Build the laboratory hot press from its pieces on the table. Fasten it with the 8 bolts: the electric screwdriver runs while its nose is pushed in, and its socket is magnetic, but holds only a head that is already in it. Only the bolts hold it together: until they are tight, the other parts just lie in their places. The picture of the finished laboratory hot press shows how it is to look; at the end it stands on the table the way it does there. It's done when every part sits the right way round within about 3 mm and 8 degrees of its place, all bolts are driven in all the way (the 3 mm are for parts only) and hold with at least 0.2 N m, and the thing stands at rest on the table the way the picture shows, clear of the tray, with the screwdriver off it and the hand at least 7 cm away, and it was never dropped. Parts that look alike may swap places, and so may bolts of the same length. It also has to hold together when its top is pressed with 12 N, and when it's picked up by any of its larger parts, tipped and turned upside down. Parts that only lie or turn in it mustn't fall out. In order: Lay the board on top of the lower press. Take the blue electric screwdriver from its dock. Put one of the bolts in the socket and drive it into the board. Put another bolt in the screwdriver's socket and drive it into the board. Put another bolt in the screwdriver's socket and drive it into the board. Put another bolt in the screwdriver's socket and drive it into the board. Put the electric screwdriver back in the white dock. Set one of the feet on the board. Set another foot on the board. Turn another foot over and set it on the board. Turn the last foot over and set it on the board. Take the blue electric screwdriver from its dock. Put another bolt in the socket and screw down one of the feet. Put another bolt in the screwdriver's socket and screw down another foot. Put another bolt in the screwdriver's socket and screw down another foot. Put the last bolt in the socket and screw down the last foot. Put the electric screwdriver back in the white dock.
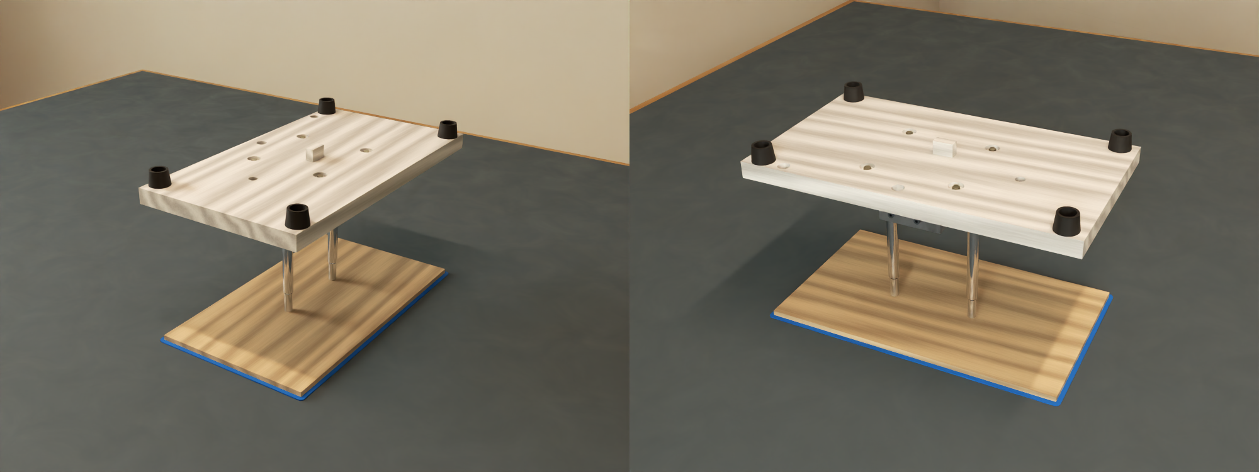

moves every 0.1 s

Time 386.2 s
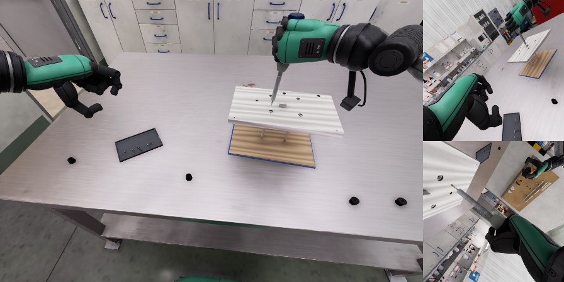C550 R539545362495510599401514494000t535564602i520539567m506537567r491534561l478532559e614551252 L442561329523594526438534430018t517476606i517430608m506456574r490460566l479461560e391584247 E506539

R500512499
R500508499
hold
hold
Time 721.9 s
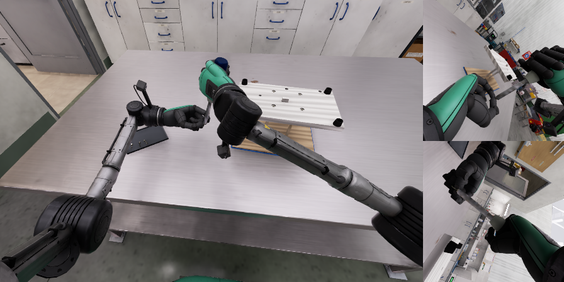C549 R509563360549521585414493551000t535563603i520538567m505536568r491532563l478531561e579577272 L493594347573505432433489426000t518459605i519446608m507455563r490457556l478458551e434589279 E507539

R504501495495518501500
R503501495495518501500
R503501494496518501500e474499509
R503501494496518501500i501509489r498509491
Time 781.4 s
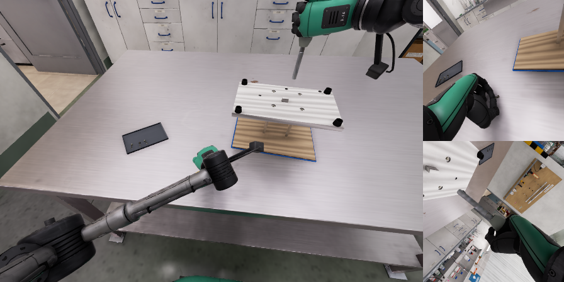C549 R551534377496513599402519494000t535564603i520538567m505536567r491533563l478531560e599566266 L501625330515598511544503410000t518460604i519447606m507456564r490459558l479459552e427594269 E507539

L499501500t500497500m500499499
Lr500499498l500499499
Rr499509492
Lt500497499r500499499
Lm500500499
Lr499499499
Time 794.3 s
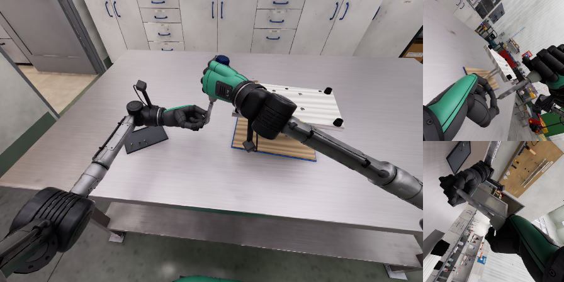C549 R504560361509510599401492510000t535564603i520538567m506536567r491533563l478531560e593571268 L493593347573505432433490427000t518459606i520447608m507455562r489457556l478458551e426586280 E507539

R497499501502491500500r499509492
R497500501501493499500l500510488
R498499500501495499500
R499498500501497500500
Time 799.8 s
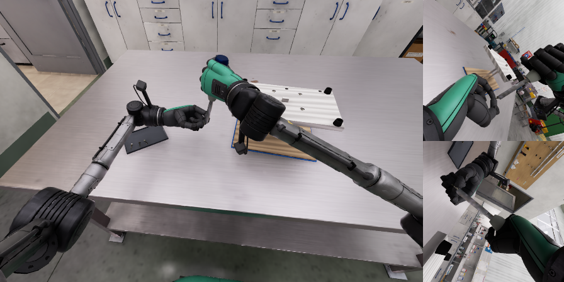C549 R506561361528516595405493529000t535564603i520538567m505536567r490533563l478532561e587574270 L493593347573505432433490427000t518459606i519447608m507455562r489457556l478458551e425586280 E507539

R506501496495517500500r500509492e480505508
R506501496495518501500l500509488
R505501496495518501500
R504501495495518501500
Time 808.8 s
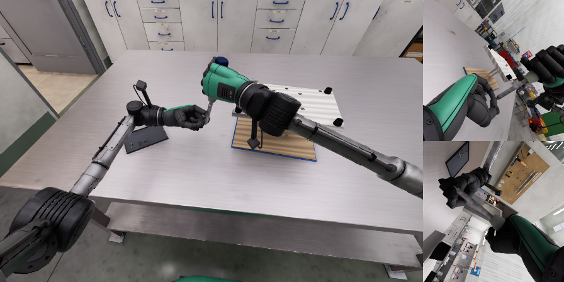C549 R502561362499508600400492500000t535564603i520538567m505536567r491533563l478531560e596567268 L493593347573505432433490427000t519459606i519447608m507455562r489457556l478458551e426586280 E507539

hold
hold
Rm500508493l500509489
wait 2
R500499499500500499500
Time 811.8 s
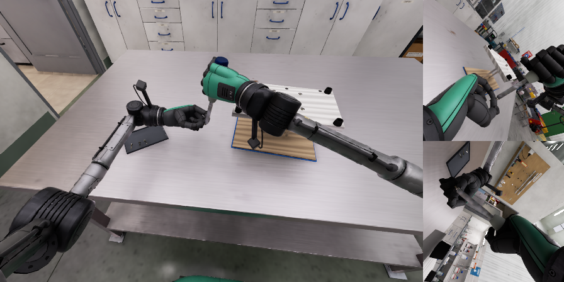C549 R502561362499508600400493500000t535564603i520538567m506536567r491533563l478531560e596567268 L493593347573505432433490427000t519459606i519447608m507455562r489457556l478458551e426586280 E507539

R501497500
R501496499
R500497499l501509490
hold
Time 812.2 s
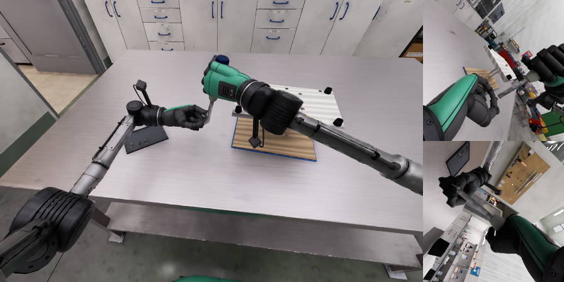C549 R502560362499508600400493500000t535564603i520538567m506536567r491533563l478531560e596566269 L493593347573505432433490427000t519459606i520447608m507455562r489457556l478458551e425586280 E507539

hold
hold
hold
Rl500508489
hold
hold
hold
Rm499508493l500508489
hold
hold
hold
Rl499508489
hold
hold
hold
Rm500508493
Rl500508489
hold
hold
Ri500508490
Rl500508488
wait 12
Rl501509489
hold
hold
R500498499
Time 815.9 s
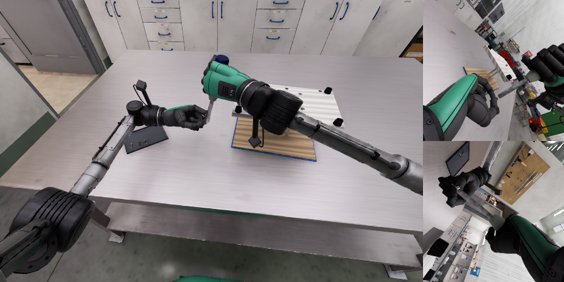C549 R502560362499508600400493500000t535564603i520538567m505536567r491533563l479532560e596566269 L493593347573505432433490427000t519459606i520447608m507455562r489457556l478458551e425586280 E507539

R501496499
R501495499
R501495499l500508489
R500496499
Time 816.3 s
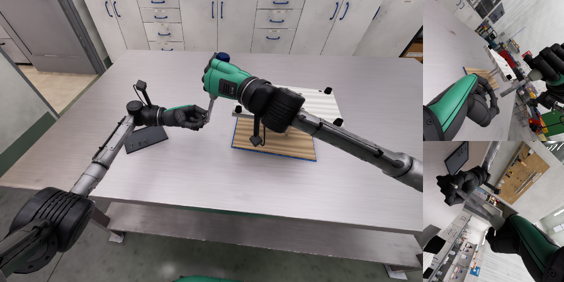C549 R502558362500508600400493500000t535564603i520538567m505536567r491533563l478532560e597565269 L493593347573505432433490427000t519459606i520447608m507455562r489457556l478458551e425586280 E507539

Ri501508490
R500499500
hold
hold
Rl500508489
hold
hold
Lt501495497
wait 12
Rl499508489
hold
hold
hold
hold
Rl500509489
hold
hold
hold
hold
hold
hold
hold
hold
Rl500509489
hold
hold
hold
Rm500508494l500508489
hold
hold
hold
hold
hold
Rm500508493
hold
hold
hold
hold
hold
hold
hold
Ri500508489
hold
hold
hold
hold
Rm499508493
hold
hold
hold
hold
Ri501509490
hold
hold
hold
hold
hold
Rm500508493
hold
hold
hold
hold
hold
hold
hold
hold
hold
hold
Rl501508490
hold
hold
Rr499509493l500508489
Rl499510488
hold
hold
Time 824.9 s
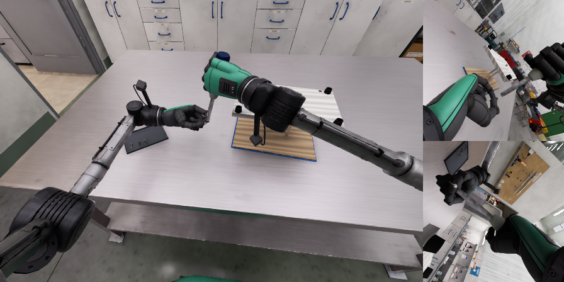C549 R502558362499508600400493500000t535564603i520538567m505536567r491533563l478532560e597565269 L493593347573505432433490427000t519459606i520447608m507455562r489457556l478458551e425586280 E507539

R502490499498501500500
R505478500497503499500r499509492
R508474503495507497500
R510478506492512494500
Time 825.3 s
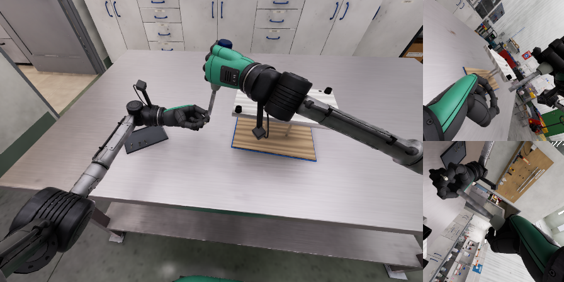C549 R505552363505512599400495505000t535564603i520538567m505536567r491533563l478532560e598559272 L493593347573505432433490427000t519459606i520447608m507455562r489457556l478458551e425586280 E507539

R510481507490514493500
R510484507489515494500m500508494
R511486507489516495500
R512486508489516495500
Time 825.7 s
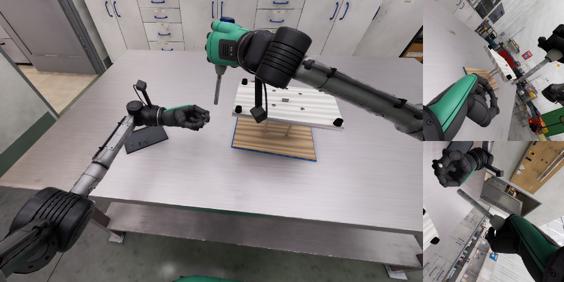C549 R510545366527524593404506527000t535564603i520538567m506536568r491533563l478532560e593550279 L493593347573505432433490427000t519459606i520447608m507455562r489457556l478458551e426586280 E507539

R513488508489515495500
R513491508489515495500
R514492507489516495500
R516493508489516495500m500508493
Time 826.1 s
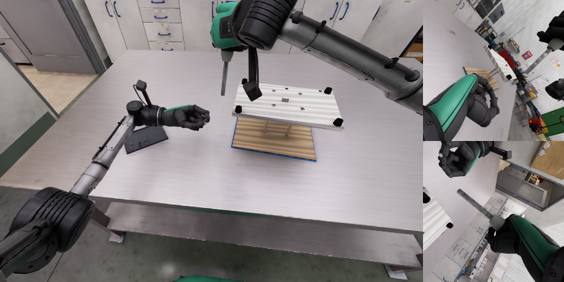C549 R517542369549535580413519546000t535564603i520538567m506537568r491533563l478532560e586542285 L493593347573505432433490427000t519459606i520447608m507455562r489457556l478458551e425586280 E507539

R519494509488515495500e484481509
R523496510488514495500
R532497512490510495500
R540498514493503497500l499510488
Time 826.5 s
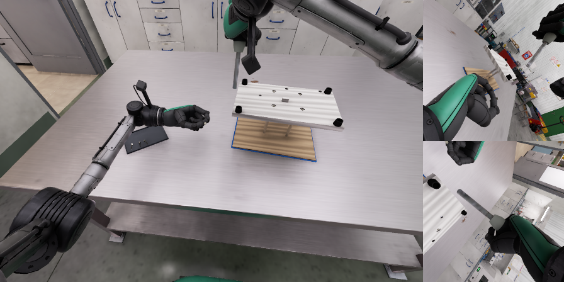C549 R528541373566541562425534557000t535564603i520538567m506536567r491533563l478532560e581536288 L493593347573505432433490427000t519459606i520447608m507455562r489457556l478458551e426586280 E507539

R538497513498495499500
R528496509504487501500
R519494504507483503500
R516494502508483503500
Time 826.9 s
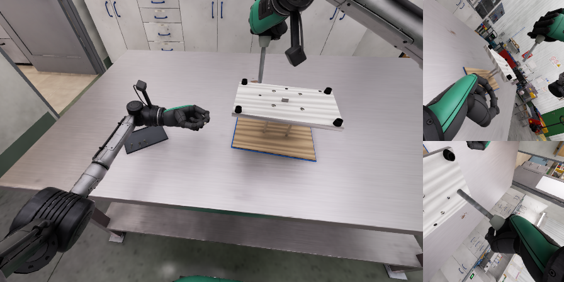C549 R540540378556540573417532546000t535564603i520538567m506536567r491533563l478532560e592538281 L493593347573505432433489427000t519459606i520447608m507455562r489457556l478458551e425586280 E507539

R513494501509483503500
R511494500509483503500m499508493
R510494499508483503500
R510495497508483503500e523503478
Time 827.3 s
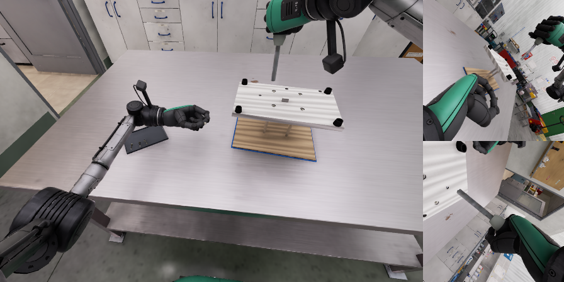C549 R544537379535531589407524528000t535564603i520538567m505536567r491533563l478532560e603542273 L493593347573505432433490427000t519459606i520447608m507455562r489457556l478458551e425586280 E507539

R509495496509482503500
R509495496509482503500
R510494496508484502500
R511495496507485502500m500508493
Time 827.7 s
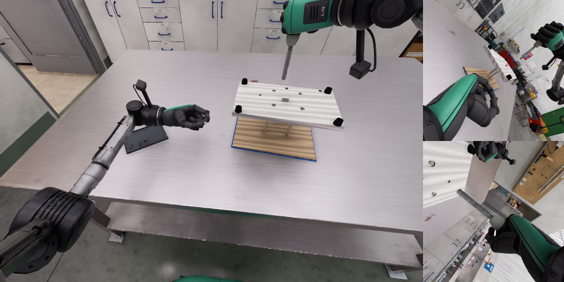C549 R547534377511519598402519507000t535564603i520538567m505536567r491533563l478532560e611543264 L493593347573505432433490427000t519459606i520447608m507455562r489457556l478458551e425586280 E507539

R511497497506488502500
R512497499505491501500
R509498500503494500500
hold
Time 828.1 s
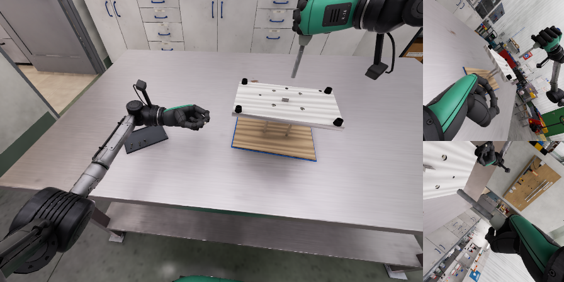C549 R552533377497511599402517495000t535564603i520538567m505536567r491533563l478532559e613545260 L493593347573505432433489427000t519459606i520447608m507455562r489457556l478458551e425586280 E507539

hold
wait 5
Rr499509491
hold
hold
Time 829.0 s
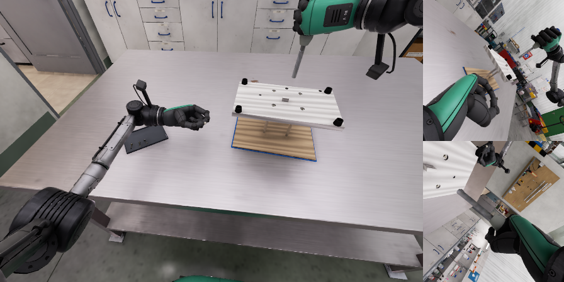C549 R552533377496511599402517494000t535564603i520538567m506536567r491533563l478532559e613546260 L493593347573505432433490427000t519459606i520447608m507455562r489457556l478458551e425586280 E507539

hold
Rr499509492
hold
hold
hold
Rm500508493
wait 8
Rl500510489
hold
hold
L496500502
L489500509501500501500
L483500514504502504500
Rl499510489 L481501513509504508500
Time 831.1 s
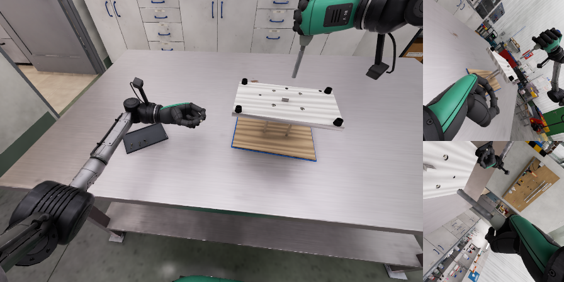C549 R552533377496511599402517494000t535564603i520538567m506536567r491533563l478532559e613546260 L489594350572508432432490427000t519459606i520447608m507455562r489457556l478458551e425583283 E507539

L480503511512506511500
Rr498509493 L477507511514507513500
L475509510514507512500
L475510508514507512500
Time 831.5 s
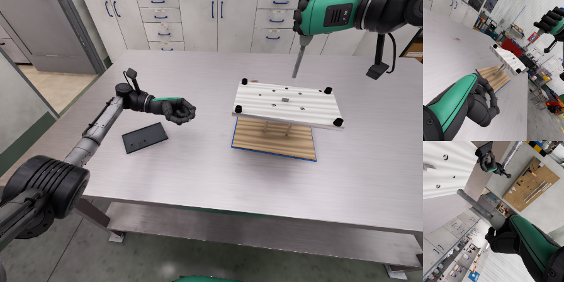C549 R552533377496511599402517495000t535564603i520538567m506536567r490533563l478532560e613546260 L479597355563533429427491432000t519459606i520447608m507455562r489457556l478458551e425574291 E507539

Rr499509492 L475510507515507512500
L476509506515507511500
L477509505515507510500
L478510506516506510500
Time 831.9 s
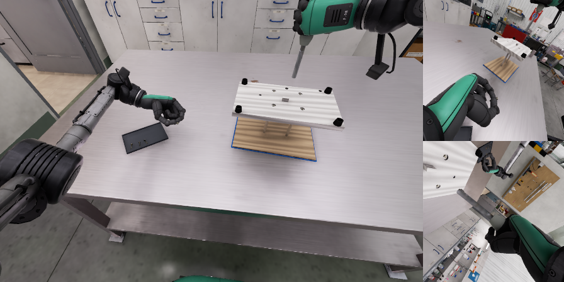C549 R552533377496511599402517494000t535564603i520538567m506536567r490533563l478532560e613546260 L470602358550554432423493437000t519459606i520447608m507455562r489457556l478458551e423567294 E507539

L478511506516506510500
L479510506516507509500
L479510505516507509500
L478510504516507509500
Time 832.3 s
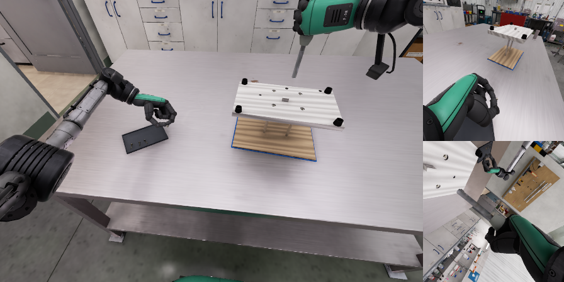C549 R552533377496511599402517494000t535564603i520538567m506536567r490533563l478532560e613546260 L459608361533577445417496445000t519459606i520447608m507455562r489457556l478458551e419566293 E507539

L477512504516507508500
L475512505517506507500
L475514505517506507500e484501491
L477514505516506506500
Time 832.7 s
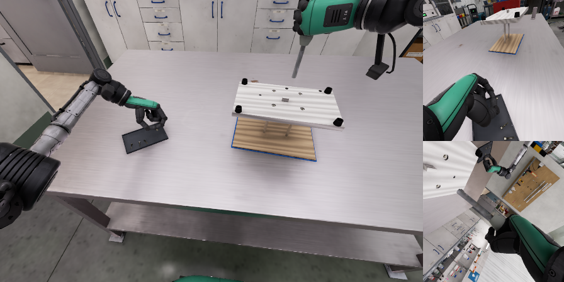C549 R552533377496511599402517494000t535564603i520538567m506536567r490533563l478532560e613545260 L448614364520591463412500452000t519459606i520447608m507455562r489457556l478458551e413567290 E507539

L481513503515506505500
L487512501513505504500
Rr500509492 L493508501510504503500
L497505500507503502500
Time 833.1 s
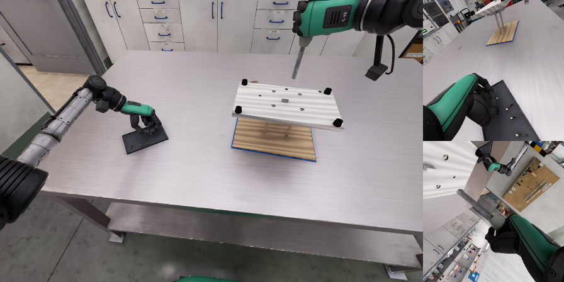C549 R552534377496511599402517494000t535564603i520538567m506536567r491533563l478532560e613546260 L442620366512597480409502459000t519459606i520447608m507455562r489457556l478458551e409569286 E507539

L499504499505502501500
L499504499
Rr499509492 L499506500
L500506500
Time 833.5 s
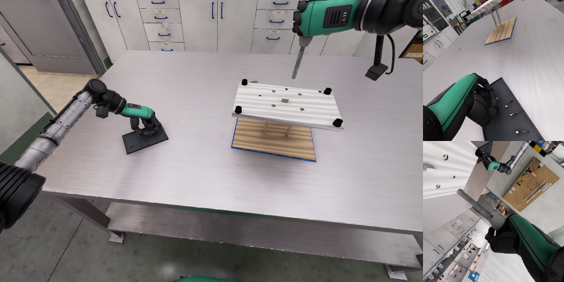C549 R552534377496511599402517494000t535564603i520538567m506536567r491533563l478532560e613546260 L441622366510598484408503461000t519459606i520447608m507455562r489457556l478458551e408570285 E507539

L500505499
hold
hold
Rr498509492
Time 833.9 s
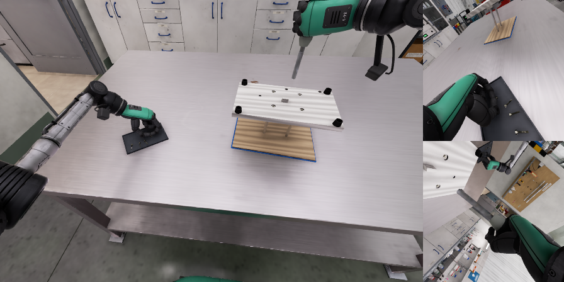C549 R552534377496511599402517494000t535564603i520538567m506536567r490533563l478532560e613546260 L441623366510598484408503461000t519459606i520447607m507455562r489457556l478458551e409571285 E507539

hold
Rl500511489
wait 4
Rl499510489 Lt501495498i500504498
Lt500498499i500502499
Lt500501500i500499500
Rr499509492
Lt500502500i500498500
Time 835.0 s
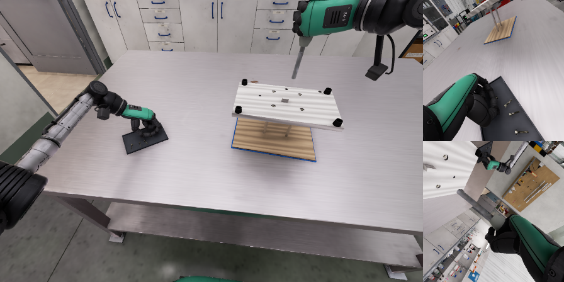C549 R552534377496511599402517494000t535564603i520538567m506536567r490533563l478532560e613546260 L441623366510598484408503461000t519460606i520447607m507455562r489457556l478458551e409571285 E507539

Lt500503500i500497500
Li500498500
hold
Lt500503501i500499500
Lt499506501i499496500m500501504r500501504l501502502
Lt499507501m500501506l500501503
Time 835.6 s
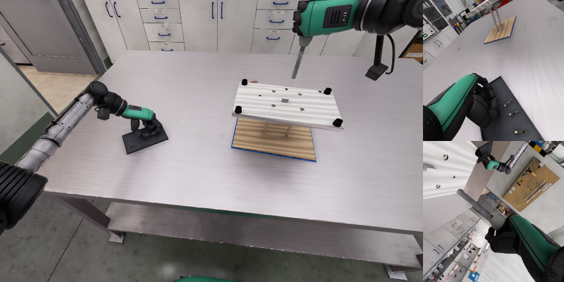C549 R552534377496511599402517494000t535564603i520538567m506536567r491533563l478532560e613546260 L441624366510598484408503461000t519464606i519443607m507455563r490458557l478459551e409571285 E507539

Lt498507501m500500506r501503504l501502506
Lm499500506r500501505l500501504
Li500499501m499500505r500501505
Lt499502500m500501504r500499503l500500502
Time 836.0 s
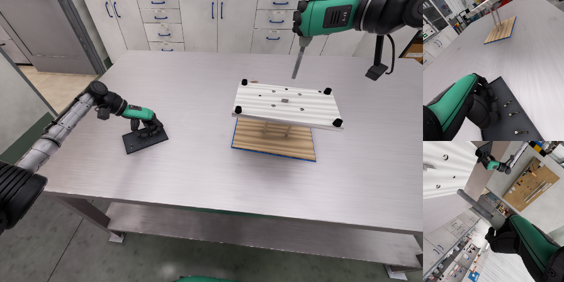C549 R552534377496511599402517494000t535564603i520538567m506536567r491533563l478532560e613546260 L441623366510598484408503461006t518469606i519440608m506456572r490460563l478460557e409571285 E507539

Lm500500502r500500502
Lt499501500i499500500m500500501r500500502l500500502
Rr500509491 Lt500502502m500500501
Lt500500501
Rm499508494 Lt501498500i501503499m500500499r500500499l501500500
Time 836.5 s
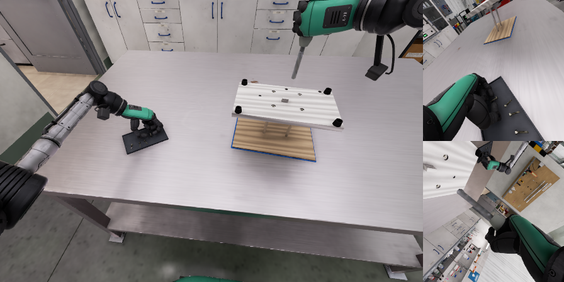C549 R552534377496511599402517494000t535564603i520538567m505536567r491533563l478532560e613546260 L441623366510598484408503461006t517469606i518439608m506457574r490460566l478461559e409571285 E507539

Lt501496498i501505497m500500497r500500497l501500497
Rr499509492 Lt501495498i501505497m500500497
Lt499499501i499497501m500500502r500500501l500500501
Rm500508493 Lt499501502m500500502l500500502
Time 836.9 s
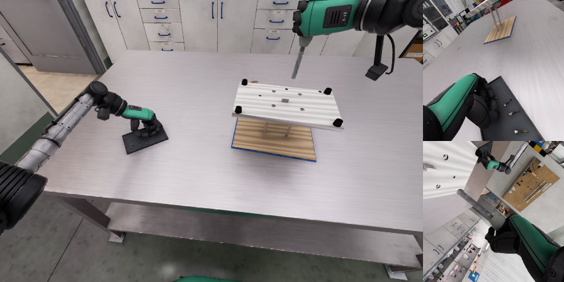C549 R552534377496511599402517494000t535564603i520538567m505537568r491533563l478532560e613546260 L441624366510598484408503461001t518465605i518441607m506457573r490460565l479461558e409571285 E507539

Lm500500502
Ll500500501
Rr498509492
Lt500502501
Lt500502502
hold
hold
hold
Rm500508493 Lt500502501
hold
Rr499509492
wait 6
Lt500503501
hold
hold
Lt500502501
hold
Rl499510489
hold
Lt500501501
hold
hold
Rr500509492
hold
hold
Rr499509492 Lt500501501
hold
hold
Lt500501500
hold
Rl500510489
L500499500t499500500
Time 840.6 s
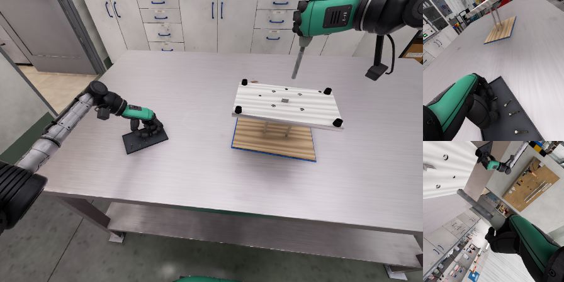C549 R552534377496511599402517494000t535564603i520538567m505536567r491533563l478532560e613546260 L441624366510598484408503461004t518467606i518439608m506457574r490460566l479461559e409571285 E507539

Rr498509492 L500491501
L499481502
L498477503
L498480504t501500501
